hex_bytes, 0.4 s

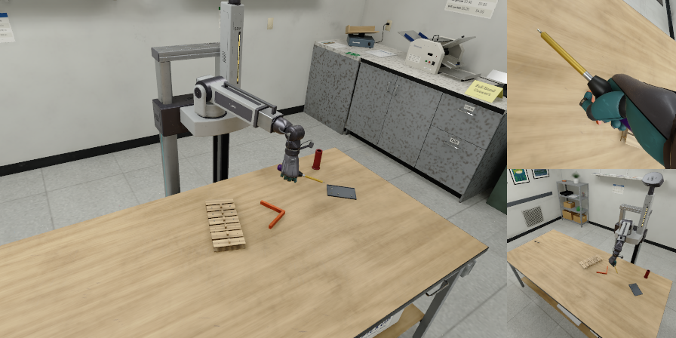R 229 905 1314, -6 91 40, 2 40 -91, 0, tips 36 64 102, 19 31 73, 5 29 74, -8 26 68, -20 27 67. Base. Camera 1815, 4 55 84, 100 -6 0

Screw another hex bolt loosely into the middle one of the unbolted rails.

45BA496B44EE566766FFF800800800800800800800800800800800800800800800800800800
